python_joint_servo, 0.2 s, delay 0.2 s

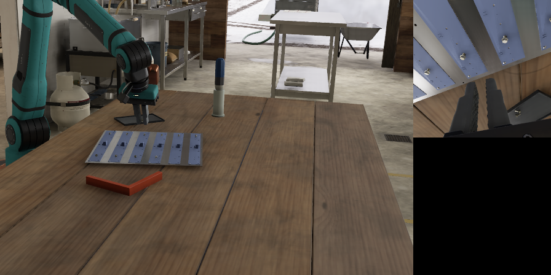R joints 47 11 105 18 77 -130, 537 -416 51, 8 35 -93, -97 23 0, 11. Base. Camera 667 -2103 502, 4 96 -29, 100 -3 3
arm.servo_j([0.824, 0.186, 1.826, 0.309, 1.343, -2.268])
arm.gripper.move(0.011)
base.move(0.000, 0.000, 0.000)

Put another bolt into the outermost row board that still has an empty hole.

arm.servo_j([0.732, 0.121, 1.893, 0.177, 1.321, -2.464])
